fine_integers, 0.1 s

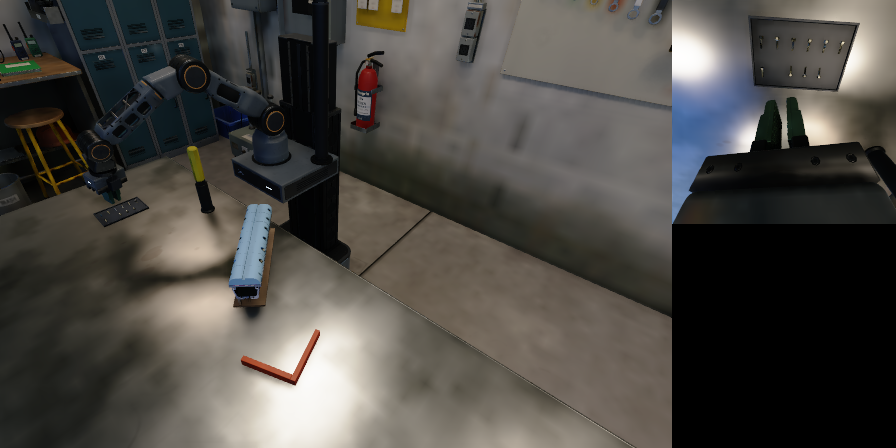R 617 -115 855, 4 -20 -98, -98 -22 0, 11. Base. Camera 835 1017 1476, -60 -51 -62, -66 75 2
61666,-11458,85536,23437,-18776,2414,1090,0,0,0

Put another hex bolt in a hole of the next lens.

62530,-14041,81783,23373,-19225,2049,1090,6,1,-4
